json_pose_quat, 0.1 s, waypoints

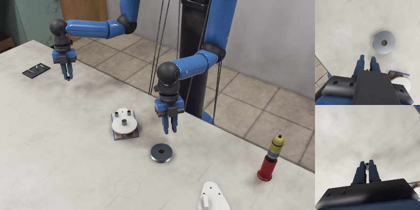R 460 -328 60, 11 12 -99, -70 71 0, 13. L 461 243 62, 12 16 -98, 80 -61 0, 21. Base. Camera 1096 659 818, -61 -46 -65, -60 80 0
{"right": {"position": [0.460, -0.328, 0.060], "rotation": [0.075, -0.377, 0.922, 0.033], "gripper": 0.013}, "left": {"position": [0.461, 0.243, 0.062], "rotation": [0.043, -0.892, -0.441, -0.089], "gripper": 0.021}, "base": [0.000, 0.000, 0.000]}

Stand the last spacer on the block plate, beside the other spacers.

{"right": {"position": [0.456, -0.290, 0.065], "rotation": [-0.009, -0.520, 0.854, -0.001], "gripper": 0.000}}
